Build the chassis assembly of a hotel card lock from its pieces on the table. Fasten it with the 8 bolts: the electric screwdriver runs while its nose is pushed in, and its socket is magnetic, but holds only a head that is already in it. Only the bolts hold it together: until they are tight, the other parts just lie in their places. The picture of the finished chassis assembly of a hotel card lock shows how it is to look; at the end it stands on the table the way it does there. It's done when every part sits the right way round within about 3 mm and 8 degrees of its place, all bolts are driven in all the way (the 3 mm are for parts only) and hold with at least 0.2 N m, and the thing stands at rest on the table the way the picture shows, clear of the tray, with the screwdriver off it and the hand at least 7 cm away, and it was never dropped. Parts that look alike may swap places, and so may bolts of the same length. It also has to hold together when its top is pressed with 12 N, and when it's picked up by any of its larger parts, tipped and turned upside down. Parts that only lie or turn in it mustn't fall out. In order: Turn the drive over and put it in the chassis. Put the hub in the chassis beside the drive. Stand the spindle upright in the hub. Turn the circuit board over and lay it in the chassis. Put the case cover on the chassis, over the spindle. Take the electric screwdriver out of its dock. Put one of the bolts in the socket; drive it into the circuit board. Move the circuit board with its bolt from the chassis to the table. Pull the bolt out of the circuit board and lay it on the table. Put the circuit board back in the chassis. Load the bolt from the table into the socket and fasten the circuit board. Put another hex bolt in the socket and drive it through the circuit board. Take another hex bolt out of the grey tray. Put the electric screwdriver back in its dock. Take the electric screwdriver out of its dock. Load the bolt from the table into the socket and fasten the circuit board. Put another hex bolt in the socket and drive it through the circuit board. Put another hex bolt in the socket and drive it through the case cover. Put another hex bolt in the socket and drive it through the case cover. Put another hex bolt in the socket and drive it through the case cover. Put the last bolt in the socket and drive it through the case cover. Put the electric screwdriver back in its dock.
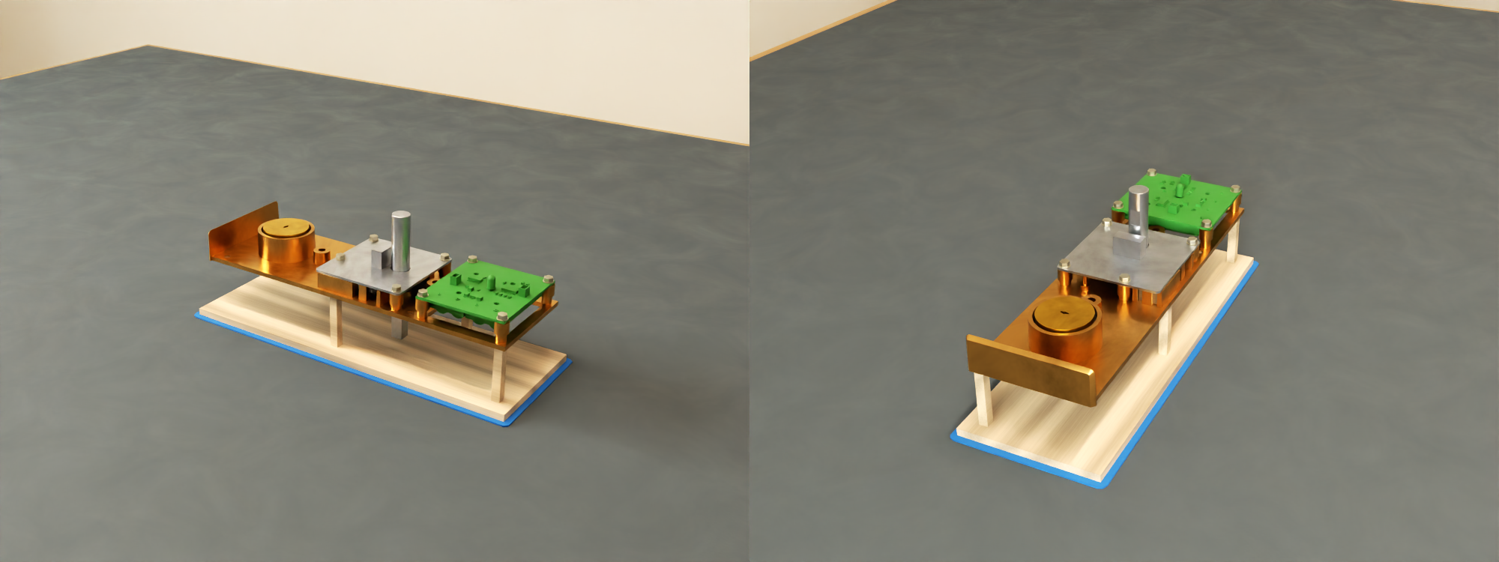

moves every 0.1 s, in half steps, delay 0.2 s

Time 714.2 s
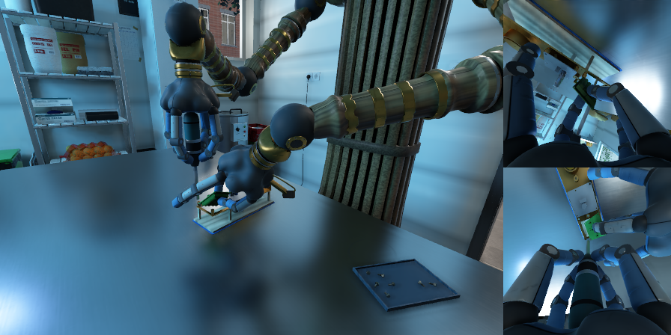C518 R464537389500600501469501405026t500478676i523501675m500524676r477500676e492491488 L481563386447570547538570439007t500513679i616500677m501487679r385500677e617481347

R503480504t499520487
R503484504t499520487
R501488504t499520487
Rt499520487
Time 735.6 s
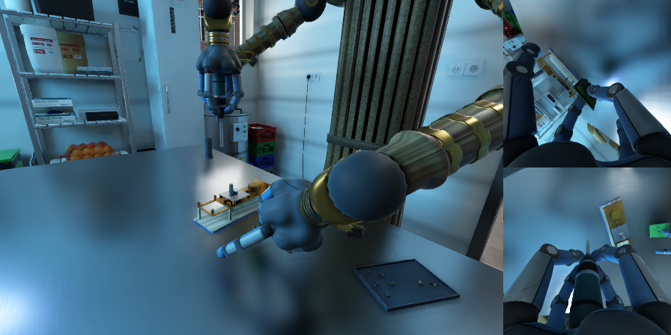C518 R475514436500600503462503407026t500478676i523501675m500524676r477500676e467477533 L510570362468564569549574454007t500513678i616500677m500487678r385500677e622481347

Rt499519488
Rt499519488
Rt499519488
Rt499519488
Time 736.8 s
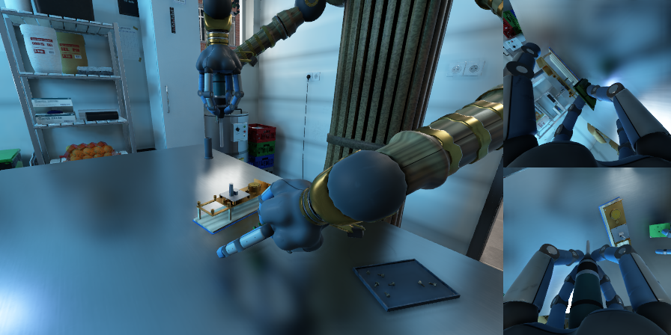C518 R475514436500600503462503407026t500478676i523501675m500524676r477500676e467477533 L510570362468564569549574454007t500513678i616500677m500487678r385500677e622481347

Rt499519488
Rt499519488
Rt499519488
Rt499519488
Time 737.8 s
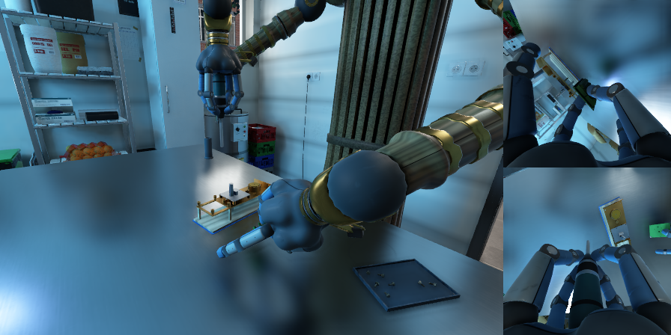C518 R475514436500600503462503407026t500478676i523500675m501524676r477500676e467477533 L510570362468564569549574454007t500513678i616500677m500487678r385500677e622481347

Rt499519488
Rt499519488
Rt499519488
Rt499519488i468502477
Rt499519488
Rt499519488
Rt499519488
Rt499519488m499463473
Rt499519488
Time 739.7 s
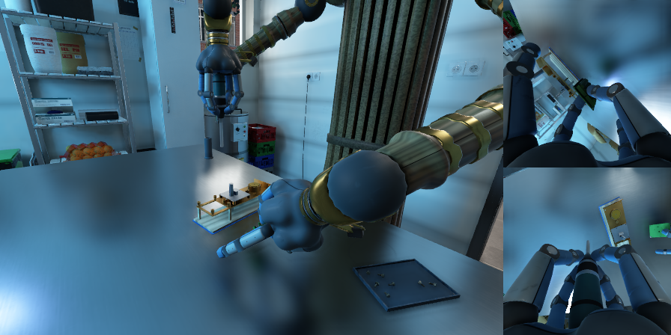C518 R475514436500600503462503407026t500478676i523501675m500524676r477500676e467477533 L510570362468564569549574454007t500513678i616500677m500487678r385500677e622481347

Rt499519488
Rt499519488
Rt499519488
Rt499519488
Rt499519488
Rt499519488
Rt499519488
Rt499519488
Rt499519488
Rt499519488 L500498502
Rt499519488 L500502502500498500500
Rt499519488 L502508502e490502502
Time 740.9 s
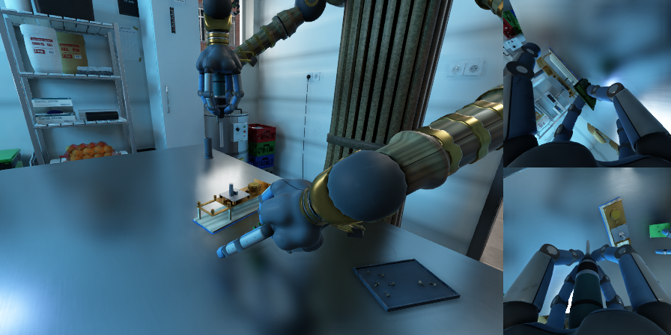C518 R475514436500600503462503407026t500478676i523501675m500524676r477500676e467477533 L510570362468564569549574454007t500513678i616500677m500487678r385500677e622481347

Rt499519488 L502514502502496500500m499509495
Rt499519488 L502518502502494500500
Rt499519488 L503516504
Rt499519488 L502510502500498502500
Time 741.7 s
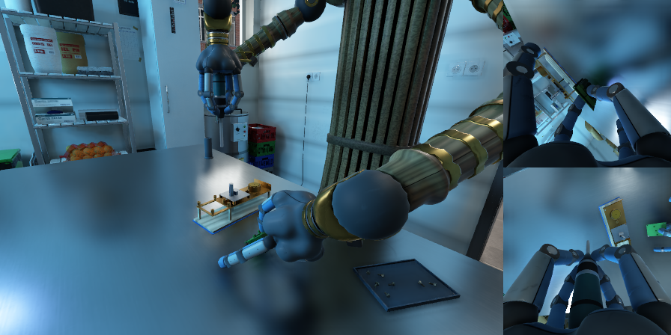C518 R475513436500600503462503407026t500478676i523501675m500524676r477500676e467477533 L510575362465563569550575457007t500513678i616500677m500487678r385500677e622484349

Rt499519488 Lt500501500
Rt499519488 Lt500502499m500499499
Rt499519488 Lt500502500m500498500
Rt499519488 Lt500505500i504500498m500495500r496500498
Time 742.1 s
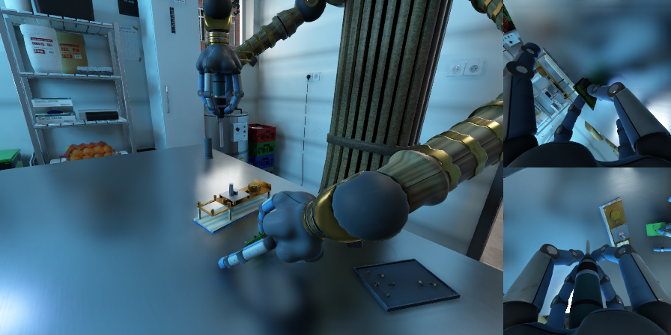C518 R475514436500600503462503407026t500478676i523501675m500524676r477500676e467477533 L510575362465563569551575457010t500514679i616500677m500485679r385500677e622484349

Rt499519488 Lt500510500i516500491m500490500r485500492
Rt499519488 Lt500511500i517500491m500489500r478500488
Rt499519488m500463473 Li517500490r480500488
Rt499519488 Li515500489r487500491
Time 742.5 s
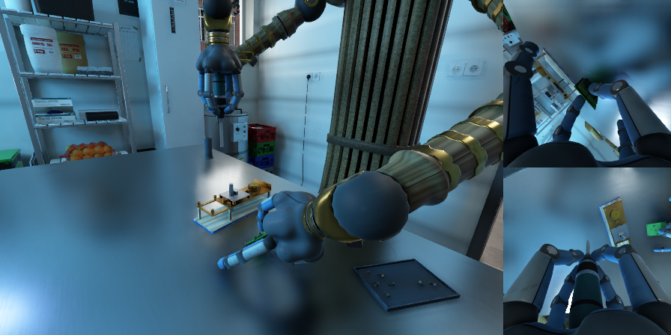C518 R475514436500600503462503407026t500478676i523501675m500524676r477500676e467477533 L510575362465563569551575457024t500522678i625500672m500479678r376500672e622484349

Rt499519488 Li512500491r490500492
Rt499519488 Li508500493
Rt499519488
Rt499519488 Li502500498r498500498
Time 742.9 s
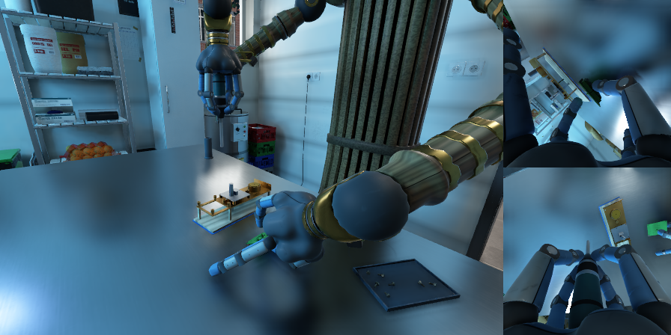C518 R475514436500600503462503407026t500478676i523501675m501524676r477500676e467477533 L510575362465563569551575457036t500528679i643500660m500472679r357500660e622484349

Rt499519488 L500498502495500497500
Rt499519488 L499498504489498494500e497480486
Rt499519488 L497498507478496490500
Rt499519488 L498498509471496487500
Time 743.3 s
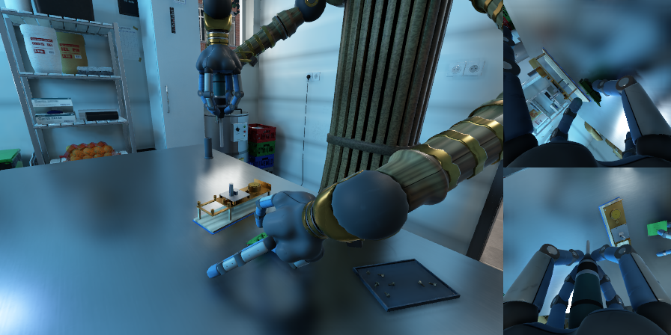C518 R475514436500600503462503407026t500478676i523501675m501524676r477500676e467477533 L510575362466565567552573456036t500528679i645500658m500472679r355500658e623482347

Rt499519488 L498498511469496488500
Rt499519488 L498498511469494486500
Rt499519488 L496498509469494486500
Rt499519488 L498500509469496486500e462446473
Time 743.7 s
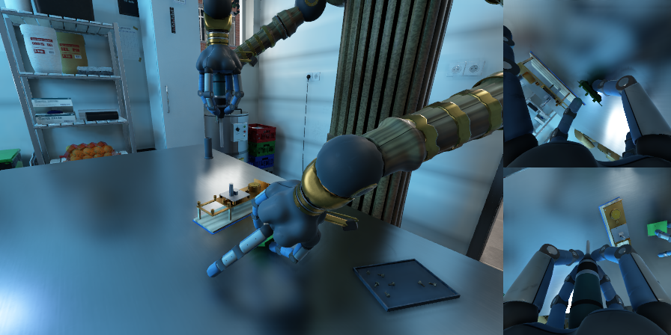C518 R475514436500600503462503407026t500478676i523501675m501524676r477500676e467477533 L510576363470581551560557444036t500528679i646500658m500472679r354500657e624473341

Rt499519488 L500502508469496486500
Rt499519488r534502476 L500504508469496486500t500502500m500498500
Rt499519488 L498504509471496487500t500508500m500492500e441460489
Rt499519488 L496502509475496487500t500513500m500487500
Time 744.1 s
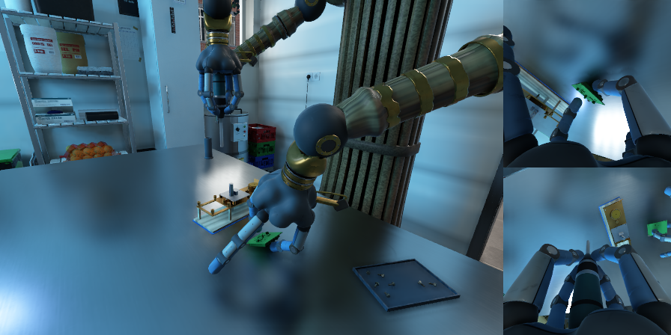C518 R475514436500600504462503407026t500478676i523501675m501524676r477500676e467477533 L509578364478593529567536435036t500528679i646500658m500472679r354500657e616462336

Rt499519488 L495502507479498484500t500516500m500483500
Rt499519488 L496502509480500483500t500517500m500482500
Rt499519488 L495502507482500483500t500520500m500482500
Rt499519488 L497504507487500484500t500519500m500483500
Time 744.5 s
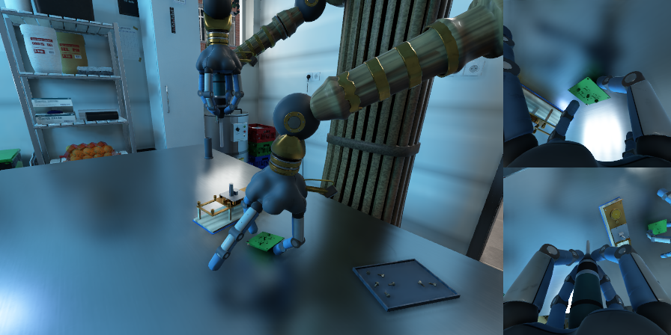C518 R475514436500600503462503407026t500478676i523501675m501524676r477500676e467477533 L509579365488599511571516432066t500543679i646500658m500458679r354500657e604456336

Rt499519488 L499504506489500488500t500510500m500489500
Rt499519488 L501502504490500492500t500503500
Rt499519488 L500500502493500495500t500499500
Rt499519488 L502500500497500496500
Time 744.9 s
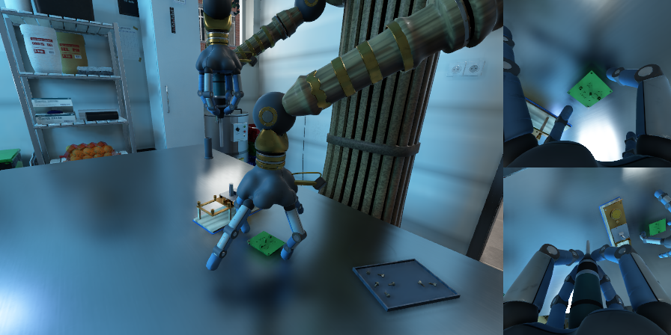C518 R475514436500600503462503407026t500478676i523501675m501524676r477500676e467477533 L508580365498600501573502431104t500563679i646500658m500439679r354500657e594455338

Rt499519488 L504498499
Rt499519488
Rt499519488
Rt499519488
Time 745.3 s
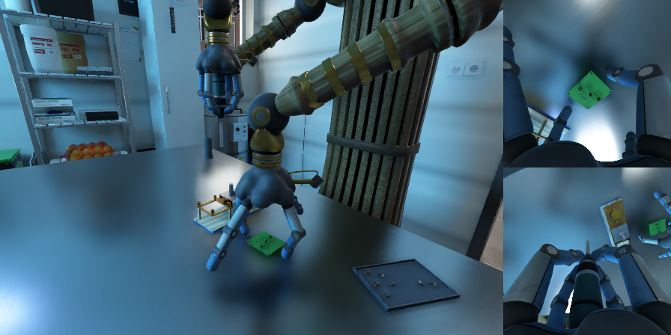C518 R475514437500600503462503407026t500478676i523501675m501524676r477500676e467477533 L508580365500600499573499431104t500562679i646500658m500439679r354500657e593455339

Rt499519488
Rt499519488
Rt499519488
Rt499519488
Rt499519488
Rt499519488
Rt499519488
Rt499519488
Rt499519488
Rt499519488m499463473
Rt499519488
Rt499519488r534503476
Rt499519488
Rt499519488
Rt499519488
Rt499519488
Rt499519488
Rt499519488
Rt499519488
Rt499519488
Rt499519488
Rt499519488
Rt499519488m500463473
Rt499519488
Rt499519488
Rt499519488
Rt499519488
Rt499519488
Rt499519488
Rt499519488
Rt499519488
Rt499519488
Rt499519488
Rt499519488
Rt499519488
Rt499519488
Rt499519488
Rt499519488
Rt499519488
Rt499519488
Rt499519488
Rt499519488
Rt499519488
Rt499519488
Rt499519488
Rt499519488
Rt499519488
Rt499519488
Rt499519488
Rt499519488
Rt499519488
Rt499519488
Rt499519488
Rt499519488
Rt499519488i468501478
Rt499519488
Rt499519488
Rt499519488
Rt499519488
Rt499519488
Rt499519488
Rt499519488
Rt499519488
Rt499519488
Rt499519488
Rt499519488
Rt499519488
Rt499519488m499463473
Rt499519488
Rt499519488
Rt499519488
Rt499519488
Rt499519488
Rt499519488
Rt499519488
Rt499519488
Rt499519488
Rt499519488
Rt499519488
Rt499519488
Rt499519488
Rt499519488
Rt499519488
Rt499519488
Rt499519488
Rt499519488
Rt499519488
Rt499519488
Rt499519488
Rt499519488
Rt499519488
Rt499519488
Rt499519488
Rt499519488
Rt499519488
Rt499519488
Rt499519488
Rt499519488
Rt499519488
Rt499519488
Rt499519488
Rt499519488
Rt499519488
Rt499519488
Rt499519488
Rt499519488
Rt499519488
Rt499519488
Rt499519488
Rt499519488
Rt499519488
Rt499519488
Rt499519488
Rt499519488
Rt499519488
Rt499519488
Rt499519488
Rt499519488
Rt499519488
Rt499519488
Rt499519488
Rt499519488
Rt499519488
Rt499519488
Rt499519488
Rt499519488
Rt499519488
Rt499519488
Rt499519488
Rt499519488
Rt499519488
Rt499519488
Rt499519488
Rt499519488m500463473
Rt499519488
Rt499519488i468502477
Rt499519488
Rt499519488
Rt499519488
Rt499519488
Rt499519488
Rt499519488
Rt499519488
Rt499519488
Rt499519488
Rt499519488
Rt499519488
Rt499519488
Rt499519488
Rt499519488
Rt499519488
Rt499519488
Rt499519488
Rt499519488
Rt499519488
Rt499519488m499463473
Rt499519488
Rt499519488
Rt499519488
Rt499519488
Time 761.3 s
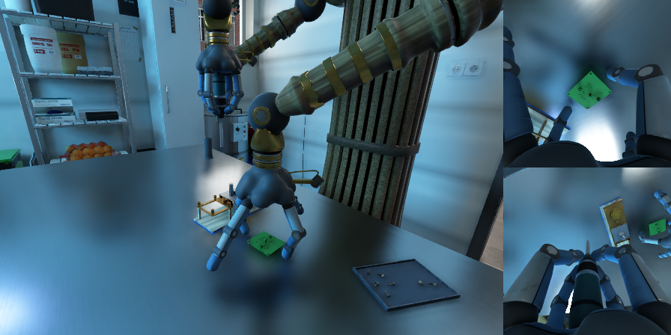C518 R475514436500600503462503407026t500478676i523501675m501524676r477500676e467477533 L508580365500600499572499431104t500562679i646500658m500439679r354500657e593455339

Rt499519488
Rt499519488
Rt499519488
Rt499519488
Rt499519488
Rt499519488
Rt499519488
Rt499519488
Rt499519488
Rt499519488
Rt499519488
Rt499519488
Rt499519488
Rt499519488
Rt499519488m500463473
Rt499519488
Rt499519488
Rt499519488
Rt499519488
Rt499519488
Rt499519488
Rt499519488
Rt499519488
Rt499519488
Rt499519488
Rt499519488
Rt499519488
Rt499519488
Rt499519488
Rt499519488
Rt499519488
Rt499519488
Rt499519488
Rt499519488
Rt499519488
Rt499519488
Rt499519488
Rt499519488
Rt499519488
Rt499519488
Rt499519488
Rt499519488
Rt499519487
Rt499519487
Rt499519488
Rt499519488
Rt499519488
Rt499519488
Rt499519488 L502496502
Rt499519488 L502490502
Rt499519488 L500482500500504500500
Rt499519488 L498474500500508500500e491480496
Rt499519488 L494470501500516500500
Rt499519488 L490468502500526500500
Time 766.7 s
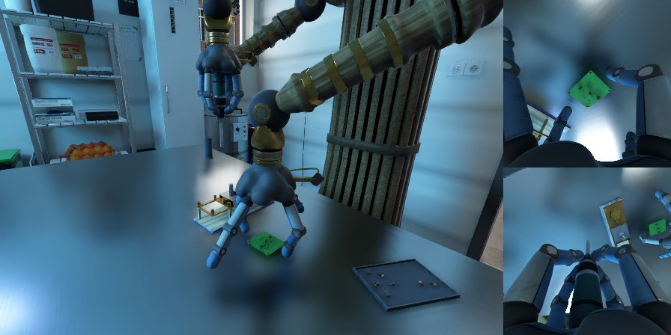C518 R475514436500600503462503407026t500478676i523501675m501524676r477500676e467477533 L508578365500600499571499430104t500562679i646500658m500439679r354500657e593452337

Rt499519488 L486470501500538500500
Rt499519488 L482476501500546500500
Rt499519488 L480478500500550500500e471478506
Rt499519488 L480478500500552500500
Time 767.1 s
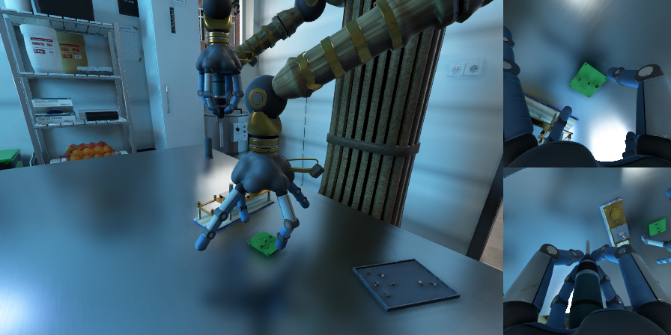C518 R475514436500600503462503407026t500478676i523501675m501524676r477500676e467477533 L505572365500600499552499415104t500562679i646500658m500439679r354500657e590447337

Rt499519488 L482480501500550500500
Rt499519488 L484484499500542500500
Rt499519488 L487486498500532500500
Rt499519488 L492490502500522500500
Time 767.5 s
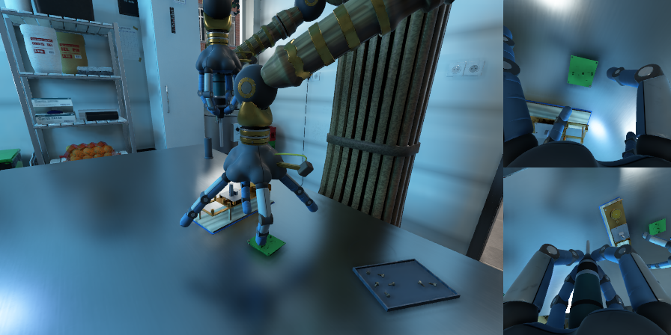C518 R475514437500600503462503407026t500478676i523501675m501524676r477500676e467477533 L501568365500600499516499401104t500562679i646500658m500439679r354500657e586443337

Rt499519488 L496494503500510500500
Rt499519488 Le491498504
Rt499519488 L502498502500500502500
Rt499519488
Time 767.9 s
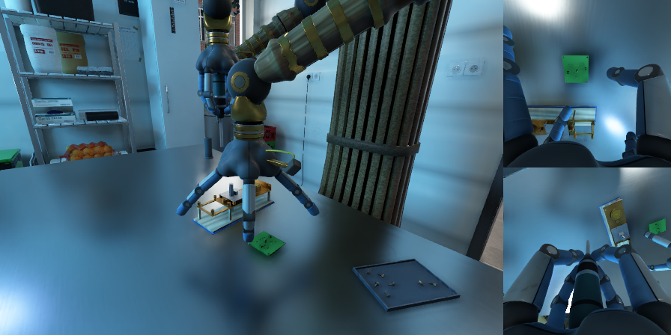C518 R475514437500600503462503407026t500478676i523501675m501524676r477500676e467477533 L499566365500600499502499400104t500562679i646500658m500439679r354500657e584441338

Rt499519488
Rt499519488
Rt499519488
Rt499519488
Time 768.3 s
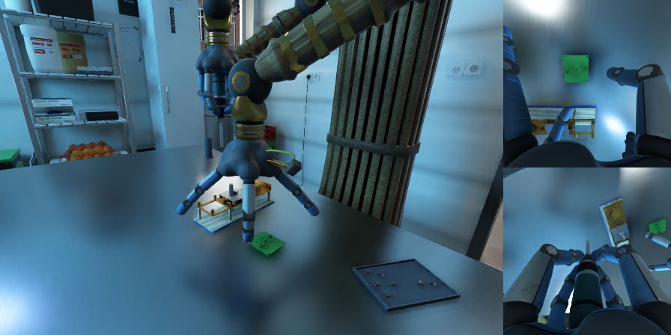C518 R475514437500600503462503407026t500478676i523501675m500524676r477500676e467477533 L499566365499600500502500400104t500562679i646500658m500439679r354500657e585441338

Rt499519488m499463473
Rt499519488
Rt499519488 Lt500504501m500496501
Rt499519488 Lt500517504m500483504
Rt499519488 Lt500531503m500466503
Rt499519488 Lt500536500m500462500
Rt499519488 Lt500527497m500469496
Rt499519488 Lt500516497
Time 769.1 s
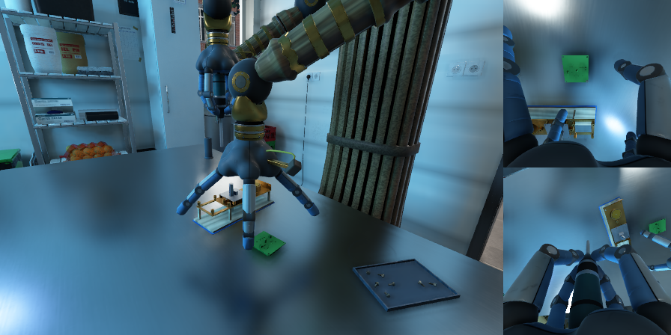C518 R475514437500600503462503407026t500478676i523501675m500524676r477500676e467477533 L499566365499600500502500400166t500593682i646500658m500407683r354500657e585441338

Rt499519488 Lt500510498
Rt499519488
Rt499519488 Lt500502499
Rt499519488 Lt500498500
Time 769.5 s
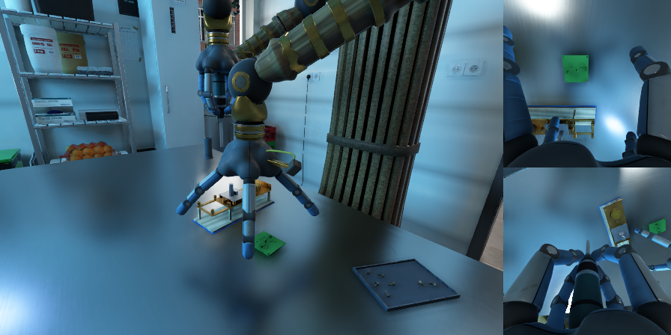C518 R475514437500600503462503407026t500478676i523501675m500524676r477500676e467477533 L499566365499600500502500400195t500612679i646500658m500391679r354500657e585441338

Rt499519488
Rt499519488
Rt499519488
Rt499519488
Rt499519488 Lt500495500m500505500
Rt499519488 Lt500490500m500510500
Rt499519488 Lt500489500m500512500
Rt499519488m500463473 Lt500491500m500511500
Rt499519488 Lt500493500m500511500
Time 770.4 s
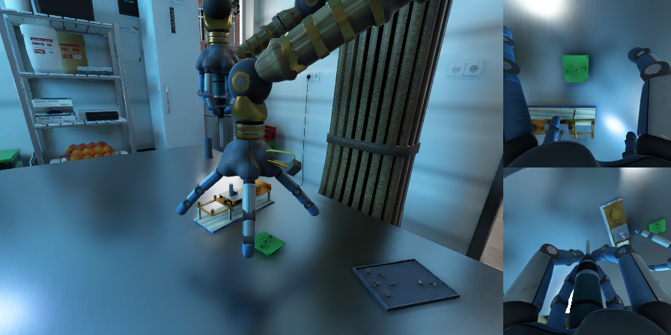C518 R475514437500600503462503407026t500478676i523501675m500524676r477500676e467477533 L499566365499600500502500400184t500602679i646500658m500398679r354500657e585441338

Rt499519488 Lt500495500m500511500
Rt499519488 Lt500495500m500511500
Rt499519488 Lt500493500m500511500
Rt499519488 Lt500492500m500511500
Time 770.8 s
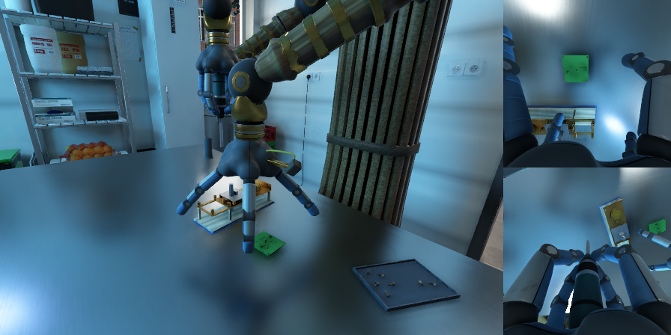C518 R475514437500600503462503407026t500478676i523501675m501524676r477500676e467477533 L499566365499600500502500400161t500593679i646500658m500412679r354500657e585441338

Rt499519488 Lt500492500m500511500
Rt499519488i468501477 Lt500492500m500512500
Rt499519488 Lt500492500m500512500
Rt499519488 Lt500492500m500512500
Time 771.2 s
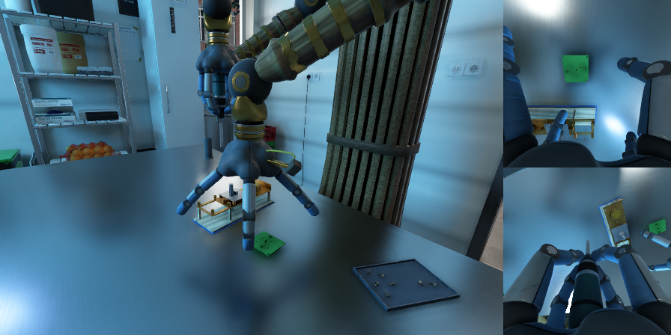C518 R475514437500600503462503407026t500478676i523501675m501524676r477500676e467477533 L499566365499600500502500400137t500583679i646500658m500426679r354500657e585441338

Rt499519488 Lt500492500m500512500
Rt499519488 Lt500492500m500512500
Rt499519488 Lt500489500m500512500
Rt499519488 Lt500488500m500513499
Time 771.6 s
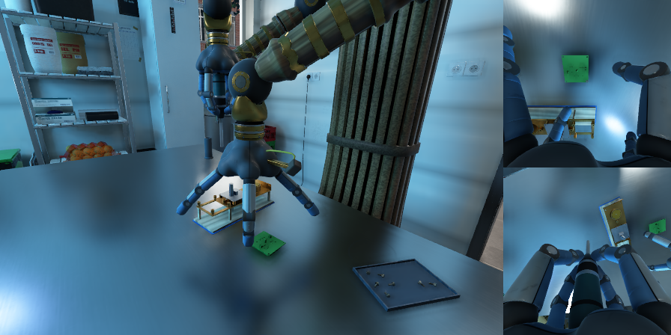C518 R475514437500600503462503407026t500478676i523500675m501524676r477500676e467477533 L499566365499600500502500400113t500572679i646500658m500440679r354500657e585441338

Rt499519488 Lt500488499m500513494
Rt499519488 Lt500487500m500512490
Rt499519488 Lt500487500m500511487
Rt499519488 Lt500488497m500512489
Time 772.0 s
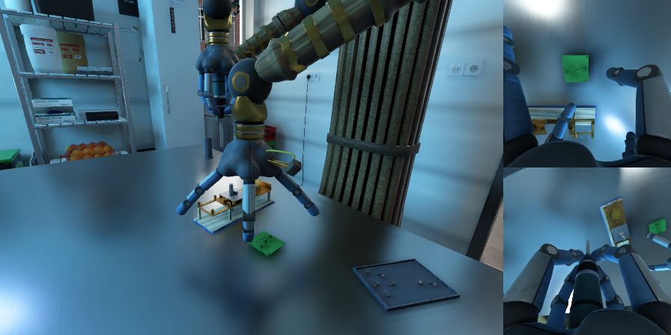C518 R475514437500600503462503407026t500478676i523500675m501524676r477500676e467477533 L499566365499600500502500400082t500558679i646500658m500457675r354500657e585441338

Rt499519488 Lt500487490m500511494
Rt499519488 Lt500489488m500510498
Rt499519488 Lt500488488m500511499
Rt499519488 Lt500489493m500511500
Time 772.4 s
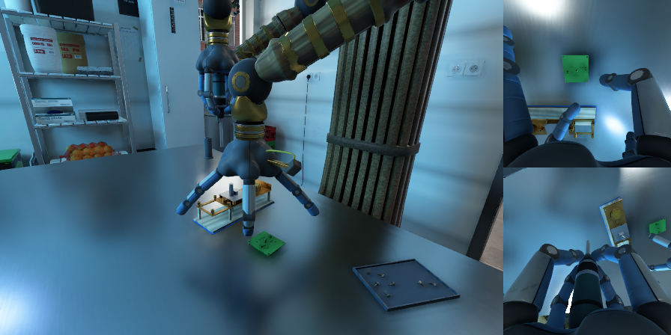C518 R475514437500600503462503407026t500478676i523500675m501524676r477500676e467477533 L499566365499600500502500400050t500540672i646500658m500471663r354500657e585441338

Rt499519488 Lm500506500
Rt499519488 Lt500495499m500504500
Rt499519488 Lt500496500
Rt499519489 Lt500496500
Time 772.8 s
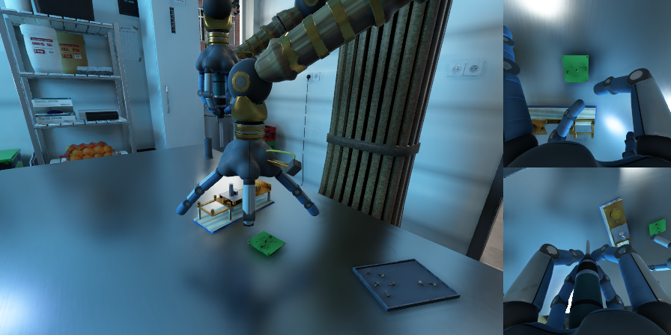C518 R475514437500600503462503407026t500478676i523500675m501524676r477500676e467477533 L499566365499600500502500400027t500528663i646500658m500481663r354500657e585441338

Rt499519489 Lt500494500
Rt499519488 Lt500494500
Rt499519488m499463473 Lt500495500
Rt499519488 Lt500499499m500503499r500500501
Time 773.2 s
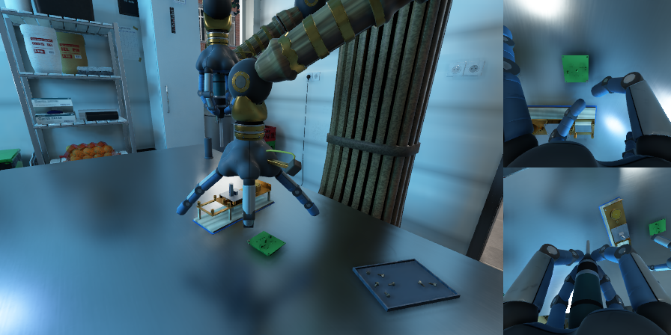C518 R475514437500600503462503407026t500478676i523500675m501524676r477500676e467477533 L499566365499600500502500400020t500522663i646500658m500483663r354500657e585441338

Rt499519488 Lt500498497i496500503m500506496r503500503
Rt499519488 Lt500498500i501500500m499500500r500500501
Rt499519488 L500500500m500498501
Rt499519488 L500502500r499500499
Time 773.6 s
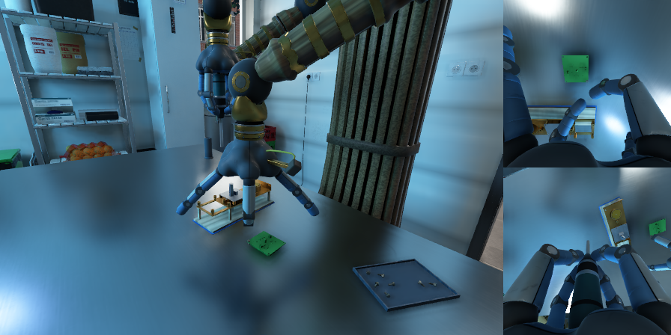C518 R475514437500600503462503407026t500478676i523500675m500524676r477500676e467477533 L499566365499600500502500400012t500518661i644500659m500486661r355500659e585441338

Rt499519488 L500502502
Rt499519488 L500502502r498500498
Rt499519488
Rt499519488 L500500500
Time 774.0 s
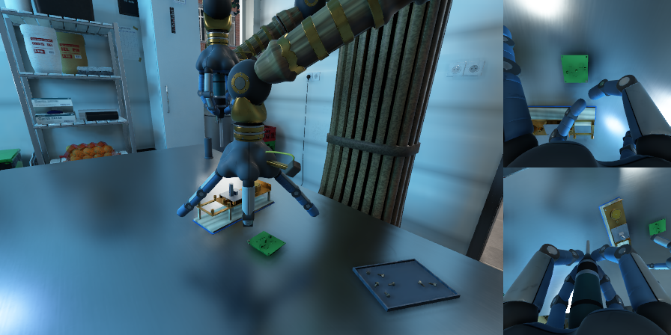C518 R475514437500600503462503407026t500478676i523500675m500524676r477500676e467477533 L499567365499600500502500400014t500517663i646500657m500484663r357500660e584442338

Rt499519488 L500502500
Rt499519488 L500502502
Rt499519488 L500502502
Rt499519488 L498502502
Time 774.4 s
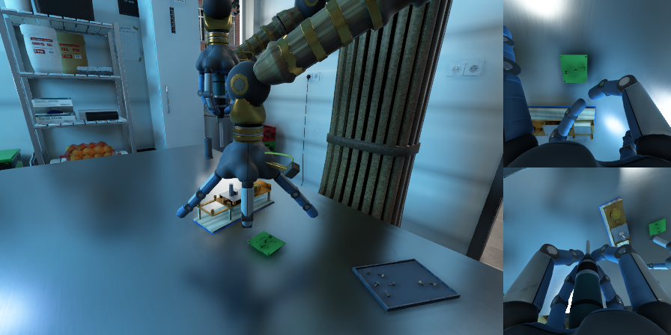C518 R475514437500600503462503407026t500478676i523500675m500524676r477500676e467477533 L498567365499600500502500400014t500517663i646500657m500483663r356500660e584442338

Rt499519488
Rt499519488 L500500500
Rt499519488 L500502500
Rt499519488 L498502502
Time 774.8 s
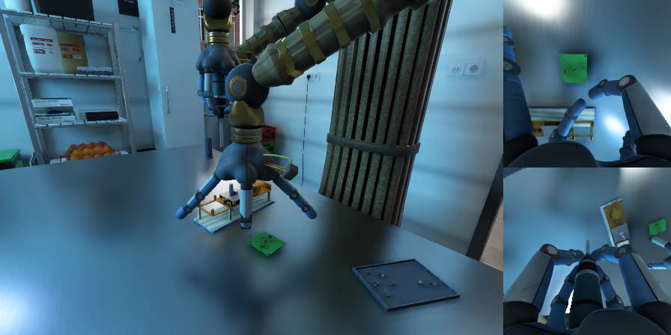C518 R475514437500600503462503407026t500478676i523500675m500524676r477500676e467477533 L498568365499600500502500400014t500517663i646500657m500483663r356500660e584443339

Rt499519488
Rt499519488 L500500500
Rt499519488 L500502500
Rt499519488 L500502502
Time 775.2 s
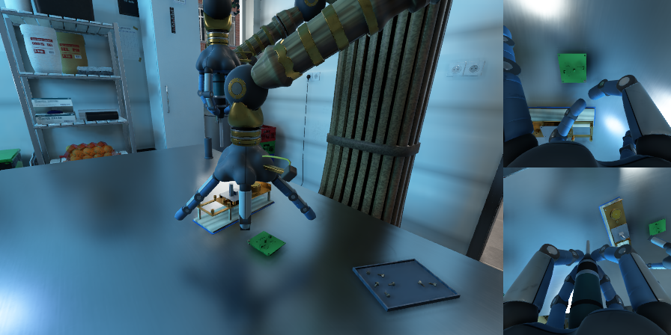C518 R475514437500600503462503407026t500478676i523500675m500524676r477500676e467477533 L497569365499600500502500400014t500517663i646500657m500483663r356500660e583444339

Rt499519488 L500502502
Rt499519488 L500502500
Rt499519488 L500500500
Rt499519488 L498500502
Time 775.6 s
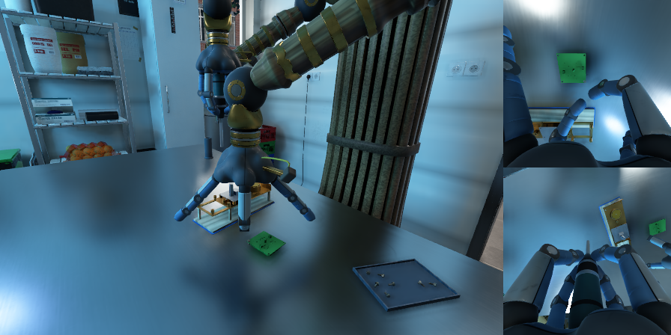C518 R475514437500600503462503407026t500478676i523500675m500524676r477500676e467477533 L497570365499600500502500400014t500517663i646500657m500483663r356500660e583444340

Rt499519488 L498504502
Rt499519488 L500508502
Rt499519488 L500516500
Rt499519488 L500522500
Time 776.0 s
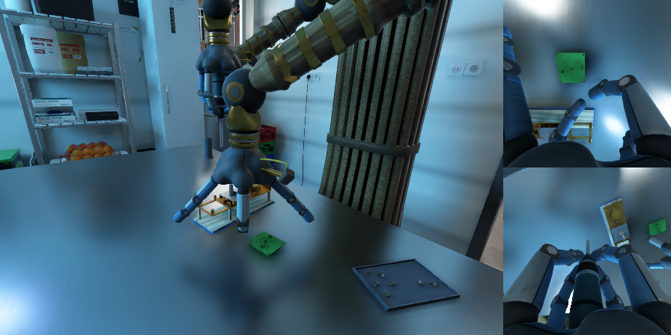C518 R475514437500600503462503407026t500478676i523500675m500524676r477500676e467477533 L496571365499600500502500400014t500517663i646500657m500483663r356500660e582445340

Rt499519488 L502526502
Rt499519488 L502524502e486516513
Rt499519488 L502518502
Rt499519488 L502510502
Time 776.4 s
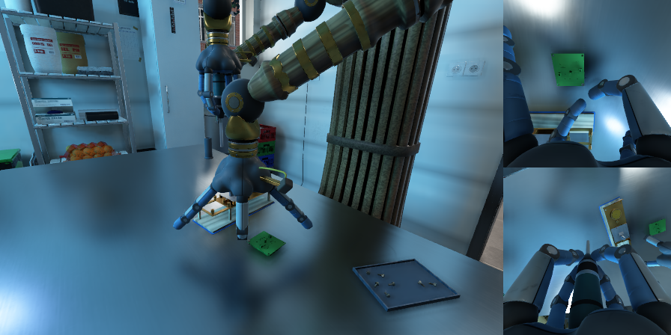C518 R475514437500600503462503407026t500478676i523500675m500524676r477500676e467477533 L496576365500600500502500400014t500517663i646500657m500483663r356500660e581449342

Rt499519488
Rt499519488
Rt499519488 L502498502
Rt499519488
